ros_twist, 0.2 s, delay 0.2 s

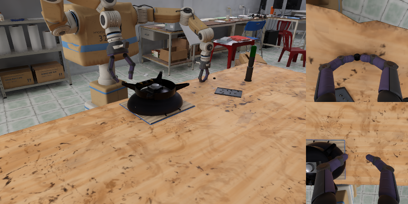R 458 -239 220, 33 -6 -94, -18 -98 0, 46, tips 0 -31 146, 0 31 147. L 424 459 -1, 0 0 -100, -9 100 0, 13, tips 0 16 130, 0 -14 130. Base. Camera 1166 -812 542, -62 65 -43, 73 69 0

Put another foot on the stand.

right_twist: {linear: {x: 0.000, y: 0.000, z: 0.000}, angular: {x: 0.00, y: 0.00, z: 0.00}}
right_gripper: {position: 0.046}
right_thumb: {thumb_x: 0.000, thumb_y: 0.000, thumb_z: 0.000}
right_index: {index_x: 0.000, index_y: 0.000, index_z: 0.000}
left_twist: {linear: {x: 0.015, y: -0.039, z: 0.091}, angular: {x: 0.00, y: 0.00, z: -0.09}}
left_gripper: {position: 0.010}
left_thumb: {thumb_x: 0.000, thumb_y: 0.000, thumb_z: 0.000}
left_index: {index_x: 0.000, index_y: 0.000, index_z: 0.000}
cmd_vel: {linear: {x: 0.000, y: 0.000}, angular: {z: 0.00}}
